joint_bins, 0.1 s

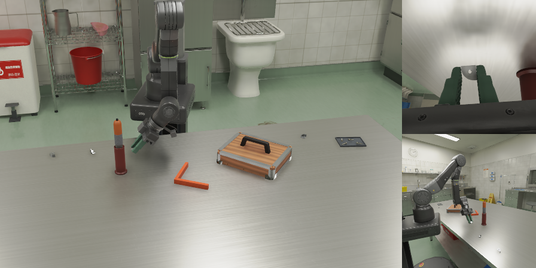R joints -18 57 122 -82 39 -15, 430 -35 39, 13 -62 -77, 92 36 -13, 20. Torso joints 474. Base. Camera 2076 449 1005, -88 -11 -47, -14 99 1

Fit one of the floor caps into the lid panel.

129 124 126 144 118 105 39 128 128 128 128
